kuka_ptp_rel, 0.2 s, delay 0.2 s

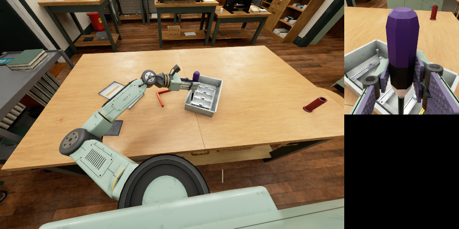R joints -61 74 84 113 -127 -44 -129, 709 -195 924, 11 -95 -29, -99 -12 0, 30. Torso joints 608. Base. Head -8 54. Camera 229 -10 1327, 58 -8 -81, -14 -99 0

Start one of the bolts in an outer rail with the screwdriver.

PTP_REL {A1 0.01, A2 -0.25, A3 0.13, A4 -0.20, A5 0.08, A6 -0.12, A7 0.25}
GRIP(0.0)
